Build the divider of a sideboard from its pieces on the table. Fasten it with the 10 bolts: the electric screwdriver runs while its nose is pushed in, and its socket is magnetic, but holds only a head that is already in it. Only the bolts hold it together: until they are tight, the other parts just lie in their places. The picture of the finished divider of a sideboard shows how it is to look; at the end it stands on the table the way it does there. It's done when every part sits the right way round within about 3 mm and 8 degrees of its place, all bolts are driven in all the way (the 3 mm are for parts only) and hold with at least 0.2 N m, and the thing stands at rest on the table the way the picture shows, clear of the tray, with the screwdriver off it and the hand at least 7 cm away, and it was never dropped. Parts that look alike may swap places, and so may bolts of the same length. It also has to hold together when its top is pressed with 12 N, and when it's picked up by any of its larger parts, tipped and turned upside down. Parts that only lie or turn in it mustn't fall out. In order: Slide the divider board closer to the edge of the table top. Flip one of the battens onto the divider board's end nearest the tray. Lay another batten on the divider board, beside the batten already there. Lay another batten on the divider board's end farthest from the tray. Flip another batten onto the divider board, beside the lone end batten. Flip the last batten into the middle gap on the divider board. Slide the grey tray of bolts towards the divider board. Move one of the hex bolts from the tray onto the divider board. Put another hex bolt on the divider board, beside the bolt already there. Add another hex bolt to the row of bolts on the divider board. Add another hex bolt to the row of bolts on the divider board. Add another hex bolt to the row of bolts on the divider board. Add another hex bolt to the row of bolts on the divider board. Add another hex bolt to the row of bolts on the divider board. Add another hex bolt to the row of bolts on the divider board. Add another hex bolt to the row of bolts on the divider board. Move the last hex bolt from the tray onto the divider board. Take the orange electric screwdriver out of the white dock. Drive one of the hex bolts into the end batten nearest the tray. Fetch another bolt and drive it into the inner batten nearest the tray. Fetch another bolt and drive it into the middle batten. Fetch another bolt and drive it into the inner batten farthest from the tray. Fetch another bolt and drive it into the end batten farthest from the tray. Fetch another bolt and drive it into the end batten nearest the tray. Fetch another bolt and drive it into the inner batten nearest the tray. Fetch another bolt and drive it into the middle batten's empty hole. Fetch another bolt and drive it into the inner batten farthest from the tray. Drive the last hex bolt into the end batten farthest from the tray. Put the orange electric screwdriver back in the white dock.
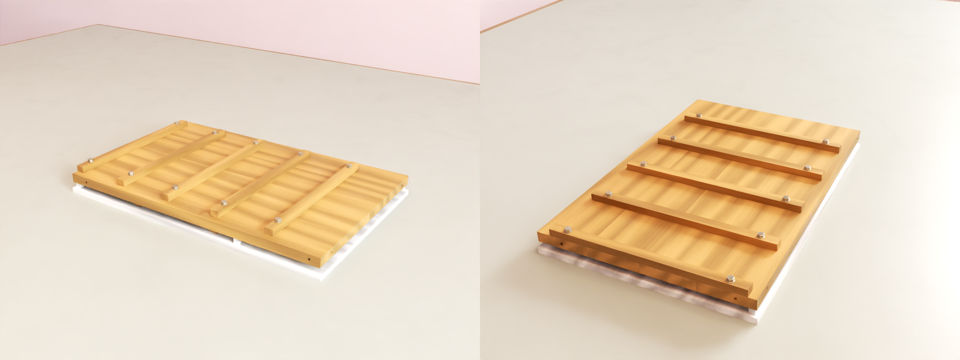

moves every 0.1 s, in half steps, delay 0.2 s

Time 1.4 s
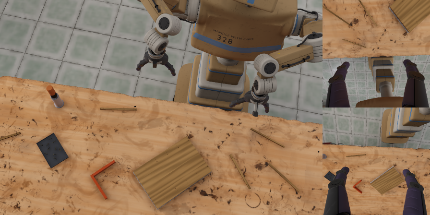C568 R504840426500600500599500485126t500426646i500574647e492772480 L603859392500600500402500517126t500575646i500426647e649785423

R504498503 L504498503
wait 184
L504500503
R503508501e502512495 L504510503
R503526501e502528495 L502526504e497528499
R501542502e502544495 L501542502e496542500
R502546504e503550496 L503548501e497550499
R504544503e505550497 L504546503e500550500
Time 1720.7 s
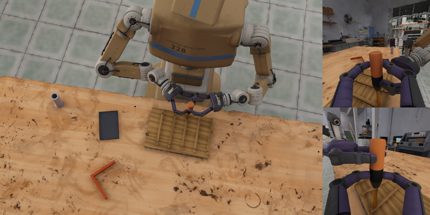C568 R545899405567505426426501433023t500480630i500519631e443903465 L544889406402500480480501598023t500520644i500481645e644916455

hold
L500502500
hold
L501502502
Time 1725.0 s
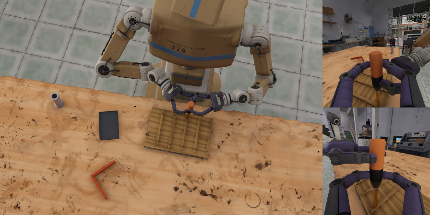C568 R545899405567505426426500433023t500480630i500519631e443903465 L544889406402500480480501598023t500520645i500481645e644916455

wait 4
Rt500518490
hold
hold
hold
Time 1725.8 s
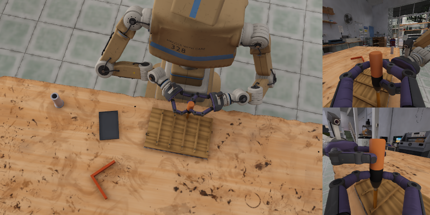C568 R545899405567505426426500433023t500480630i500519631e443903465 L544889406402500480480501598023t500520645i500481645e644916455

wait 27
Li500536482
hold
hold
hold
Li500536481
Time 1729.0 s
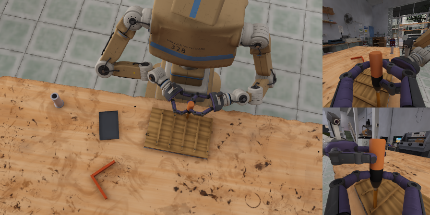C568 R545899405567505426426500433023t500480630i500519631e443903465 L544889406402500480480501598023t500520645i500481645e644916455

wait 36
Rt500511494i500482490
Rt500502499i500496499
Rt500498500i500501500
Rt500496500i500504500
hold
hold
hold
hold
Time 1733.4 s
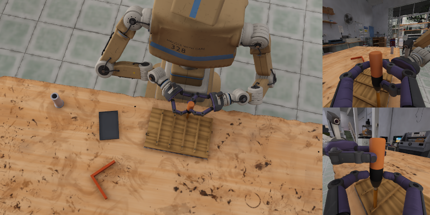C568 R545899405567505426426500433031t500476630i500523631e444904465 L544888406402500480480501598023t500520645i500481645e644916455

Rt500497500i500504500
hold
hold
hold
hold
Ri500500499
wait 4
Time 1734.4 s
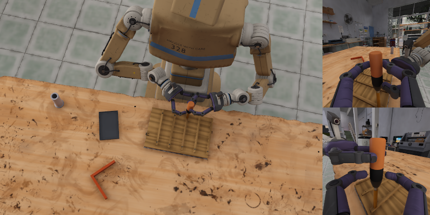C568 R545899405567505426426500433037t500473630i500527630e444904465 L544888406402500480480501598023t500520645i500481645e644916455

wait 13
R501498502497500499500
R502498499494500496500
R501496497491500496500
R502496499494500496500
hold
hold
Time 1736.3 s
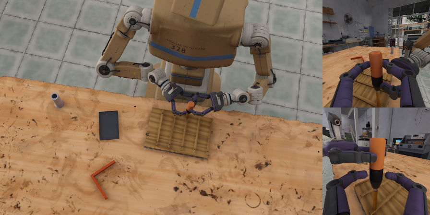C568 R546899405567501426426499433037t500473630i500527630e444904466 L544888406402500480480501598023t500520645i500481645e644916455

R498498501t500501500i500499500
Rt500503499i500496499
Rt500506498i500491497
Rt500508496i500487495
Rt500512495i500483492
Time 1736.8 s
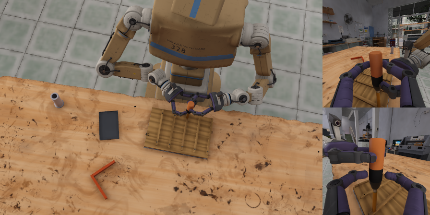C568 R546899404567500426426499433034t500475630i500525630e444905466 L544888406402500480480501598023t500520645i500481645e644916455

Rt500509496i500488495
Rt500507498i500492497
Rt500508497i500490496
Rt500511495i500483492
Rt500512494i500482491
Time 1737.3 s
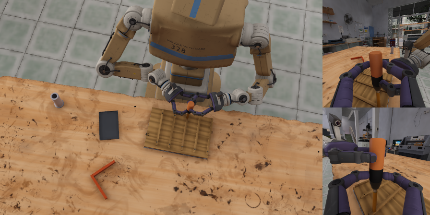C568 R546899404567500426426499433024t500479629i500519629e444905466 L544888406402500480480501598023t500520644i500480645e644916455

Rt500514493i500480490
hold
R501498502
hold
hold
hold
hold
hold
Rt500514493
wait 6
Lt500485494i500521492
Lt500499500i500502500
Lt500502500i500498500
Ri500479489 Lt500504500i500497500
Lt500506500i500494500
Lt500507501i500493501
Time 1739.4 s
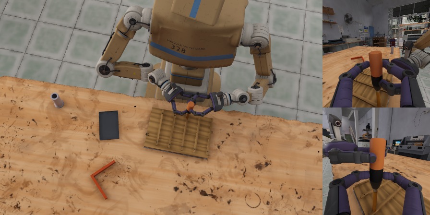C568 R546899405567500426426499433023t500480629i500520629e444905466 L544889406402500480480501598027t500522645i500478646e644916455

Ri500479488 Lt500505501
Li500497501
Lt500508500i500492500
hold
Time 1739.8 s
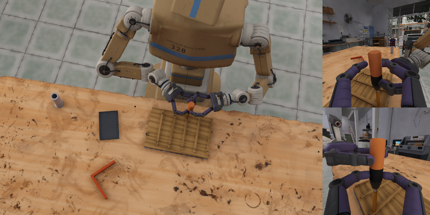C568 R546899404567500426426499433023t500480630i500520630e444905466 L544889406402500480480501598041t500529646i500471647e644916455

Lt500506500
hold
hold
hold
